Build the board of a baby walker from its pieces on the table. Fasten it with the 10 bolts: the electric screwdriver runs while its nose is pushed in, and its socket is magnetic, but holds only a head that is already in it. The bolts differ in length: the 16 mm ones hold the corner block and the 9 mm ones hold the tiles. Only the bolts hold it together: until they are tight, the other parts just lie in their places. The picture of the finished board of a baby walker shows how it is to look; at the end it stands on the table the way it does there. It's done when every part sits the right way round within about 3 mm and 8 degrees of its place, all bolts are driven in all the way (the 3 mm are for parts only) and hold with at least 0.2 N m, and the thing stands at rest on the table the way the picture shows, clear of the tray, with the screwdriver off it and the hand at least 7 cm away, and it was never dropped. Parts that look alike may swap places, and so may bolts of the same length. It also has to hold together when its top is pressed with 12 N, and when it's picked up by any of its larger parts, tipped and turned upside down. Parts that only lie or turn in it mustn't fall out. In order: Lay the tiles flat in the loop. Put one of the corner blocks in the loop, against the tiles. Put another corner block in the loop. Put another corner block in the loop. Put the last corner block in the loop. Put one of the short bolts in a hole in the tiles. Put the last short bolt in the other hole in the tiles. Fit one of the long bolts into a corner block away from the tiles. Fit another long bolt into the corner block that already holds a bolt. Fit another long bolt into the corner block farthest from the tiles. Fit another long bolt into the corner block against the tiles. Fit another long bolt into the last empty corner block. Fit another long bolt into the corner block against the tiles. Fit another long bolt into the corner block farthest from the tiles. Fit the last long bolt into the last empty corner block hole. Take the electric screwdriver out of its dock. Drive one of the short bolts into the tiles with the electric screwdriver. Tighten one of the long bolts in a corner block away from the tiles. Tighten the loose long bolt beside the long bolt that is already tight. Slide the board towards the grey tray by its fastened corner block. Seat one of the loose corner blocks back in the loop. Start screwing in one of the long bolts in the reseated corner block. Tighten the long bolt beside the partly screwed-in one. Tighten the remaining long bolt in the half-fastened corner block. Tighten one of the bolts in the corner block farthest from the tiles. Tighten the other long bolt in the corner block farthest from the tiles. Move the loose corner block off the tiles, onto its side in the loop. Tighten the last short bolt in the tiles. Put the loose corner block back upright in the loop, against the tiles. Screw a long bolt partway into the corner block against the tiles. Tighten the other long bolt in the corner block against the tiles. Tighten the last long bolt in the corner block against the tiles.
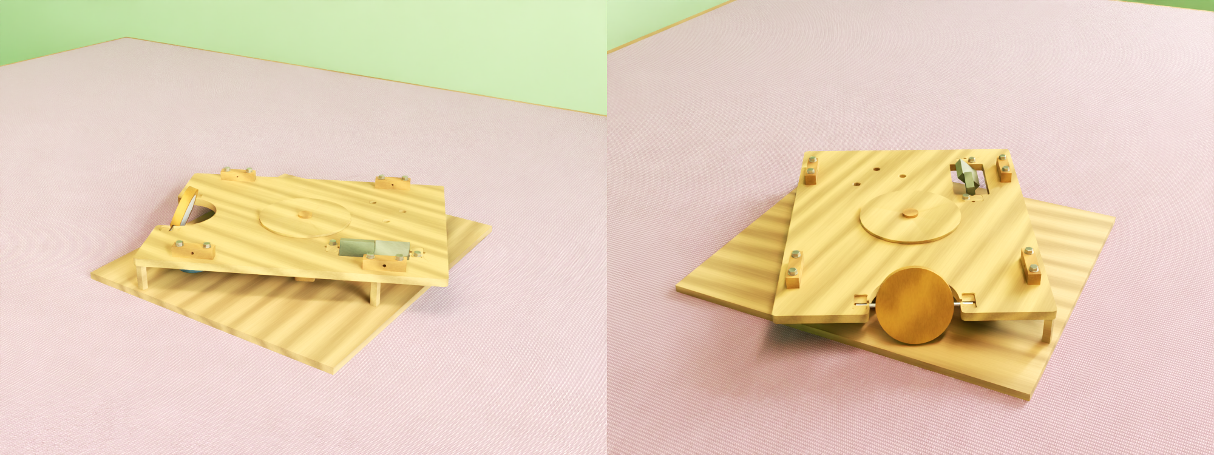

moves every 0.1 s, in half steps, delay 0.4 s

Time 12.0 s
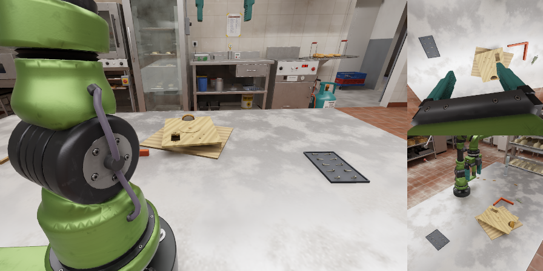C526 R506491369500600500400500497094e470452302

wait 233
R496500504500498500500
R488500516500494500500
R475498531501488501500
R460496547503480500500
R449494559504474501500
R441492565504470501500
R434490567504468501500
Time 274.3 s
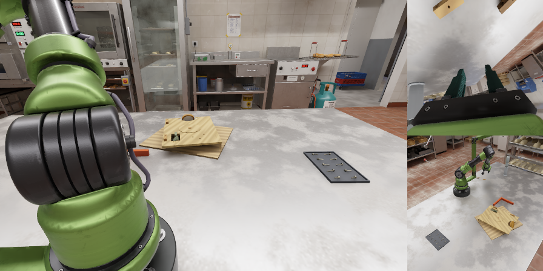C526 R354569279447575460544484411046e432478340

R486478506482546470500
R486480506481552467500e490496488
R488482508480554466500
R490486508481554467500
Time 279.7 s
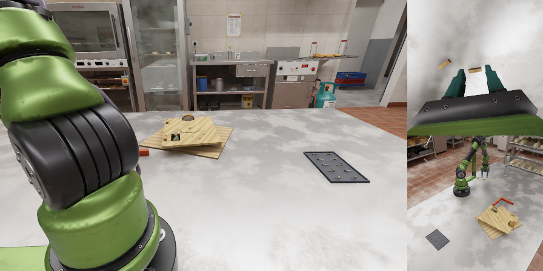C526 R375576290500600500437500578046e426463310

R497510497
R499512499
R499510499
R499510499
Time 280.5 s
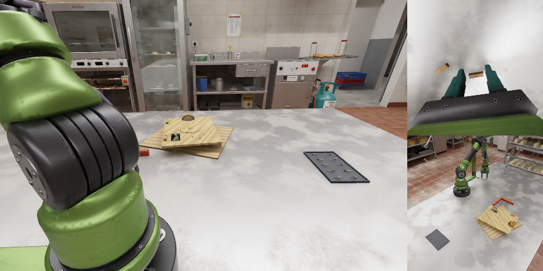C526 R375580289500600500438500578046e422465310

hold
hold
hold
hold
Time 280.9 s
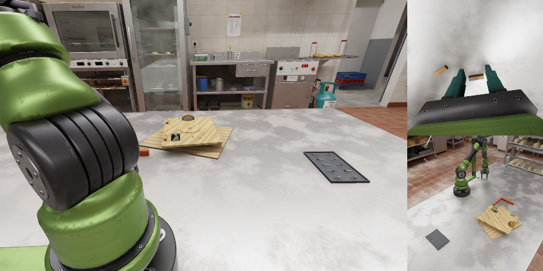C526 R375582289500600500438500578046e421466310

hold
hold
R501500499500500500497
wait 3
R500500500500500500497
hold
R500500500500500500497
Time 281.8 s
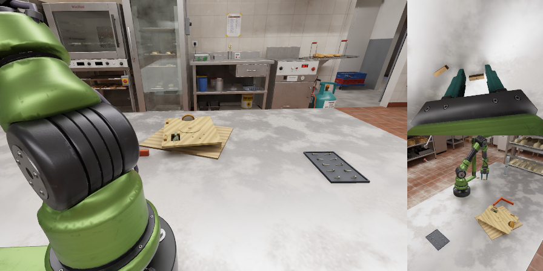C526 R375582289500600500438500578046e421466310

hold
R500500500500500500497
hold
R500500500500500500497
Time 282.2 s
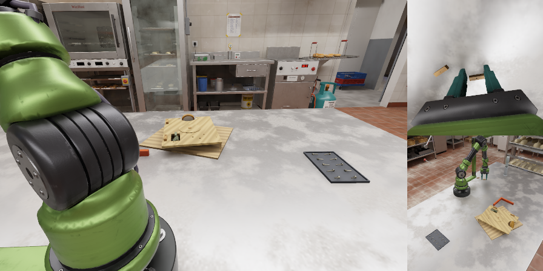C526 R375582289500600500438500578040e421466310

hold
R500500500500500500497
R500500500500500500497
hold
R500500500500500500497
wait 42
R499498501
R500492503
R501480511498494496500
R500468524497488492500
R502462540492480485500
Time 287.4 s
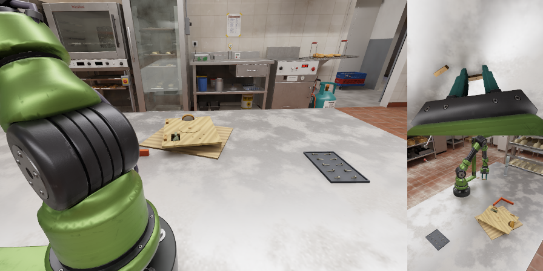C526 R375582289500600500438500578034e421466310

R505462554486470479500
R513468566479464476500
R518480576472462477500
R525490577465460479500
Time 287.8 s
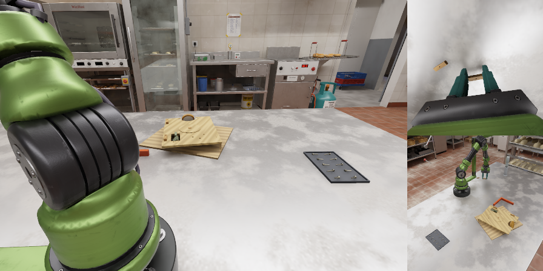C526 R375578291503600499434503575034e424465312

R529494575460462485500e512544576
R532496569454466491500
R531500566450468498500
R530500562448472504500
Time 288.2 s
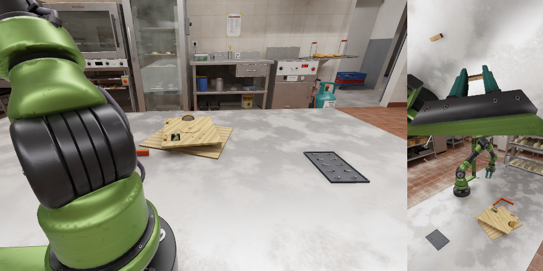C526 R377571305520597487421524556034e426468323

R531500558448478510500
R531502555448482515500
R529506554449486521500
R529512551449490526500e542570557
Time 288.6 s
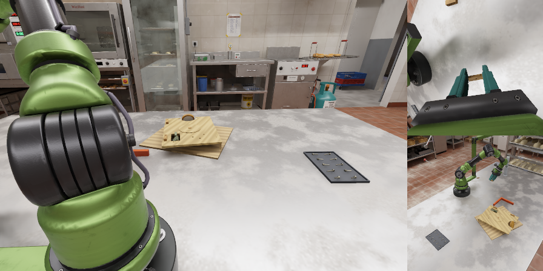C526 R384570320533587464413543523034e430478339

R529516548450494531500
R528516544455496532500
R523516543460498532500
R519514536470502527500
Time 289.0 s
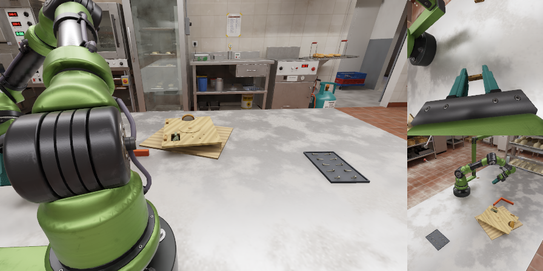C526 R390571332531571437407536495034e436490352

R515512525481502518500
R510510512491500510500
R504506504496500504500
hold
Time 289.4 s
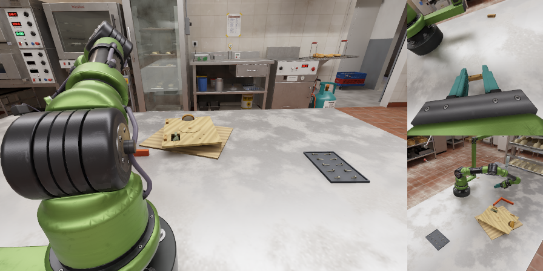C526 R395574342519552417402511484034e445505361

hold
hold
hold
hold
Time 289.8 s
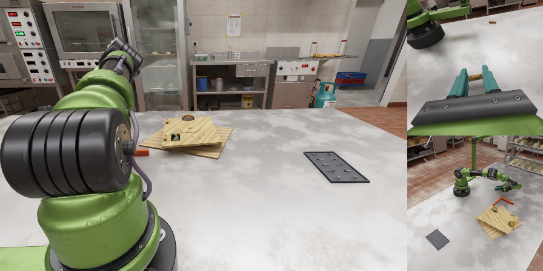C526 R398576346514545412401500484034e448510364

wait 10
R500502497
R500504497
R500506497
R500510500
R500510500
R500510500
R500512500
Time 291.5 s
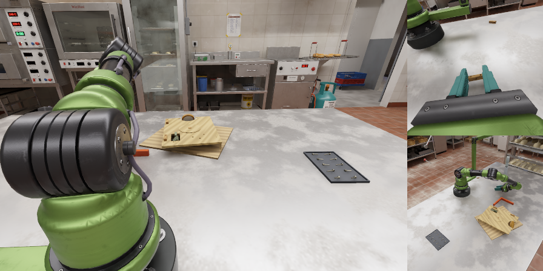C526 R398576345514545412401500484034e448510364

R500512500
R500498500
R500498500
hold
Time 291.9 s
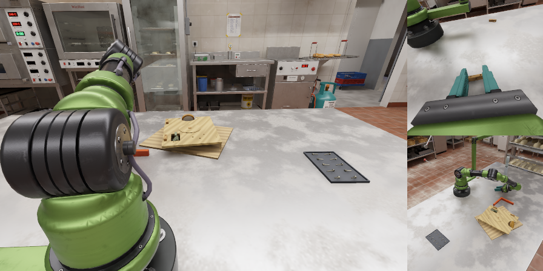C526 R398578345514545412401500484034e447511364

hold
hold
hold
hold
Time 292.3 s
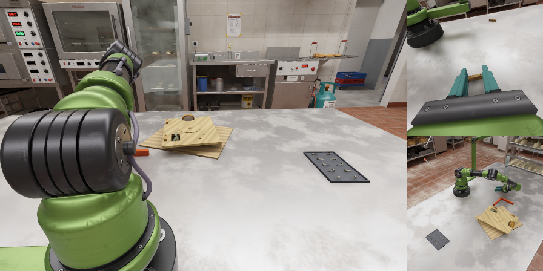C526 R398578345514545412401500484034e447511364

R500500500500500500515
R500500500500500500512
hold
hold
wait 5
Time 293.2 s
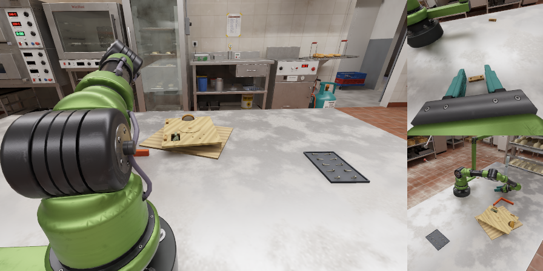C526 R398579345514545412401500484046e447511364

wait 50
R500498500506500500500
R500496500514500502500
R499494501527500506500
R499492501540500507500
R499490501551500509500
R499490504559500510500e529408462
R499494504561498510500
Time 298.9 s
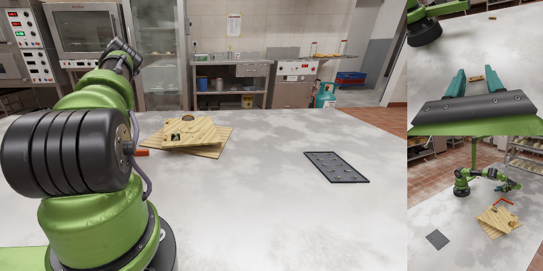C526 R398578345514549414401500484046e448509363

R499496507561498510500
R499496510559498510500
R498496511554498512500
R498498511549498509500
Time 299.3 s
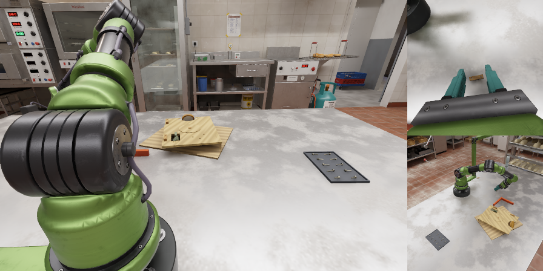C526 R397576346510577437401499484046e454492357

R499500510540498507500e494458454
R500500508529498504500
R499498507520498502500
hold
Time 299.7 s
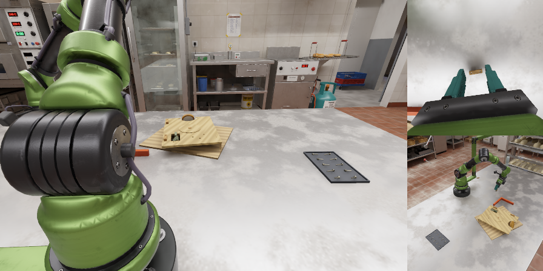C526 R397576347504597475402499482046e456474345

R500500500504500501500
hold
R500500500500500500500
hold
